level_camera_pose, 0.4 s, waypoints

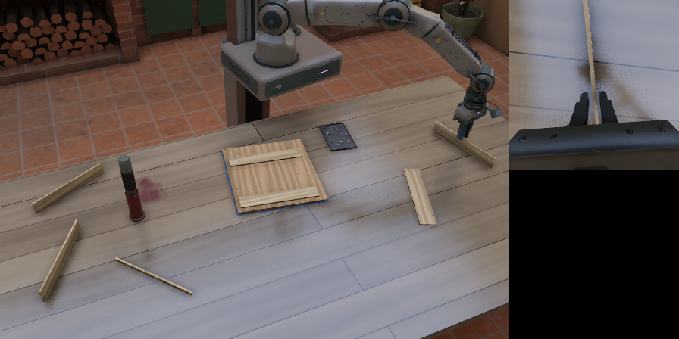R 717 1043 1351, 0 100 0, -84 0 -55, 17. Base. Camera 1097, 0 66 75, 100 0 0
R679761588500600500416500445017 B500500500

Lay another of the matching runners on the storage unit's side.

R679769587505600503417506445017
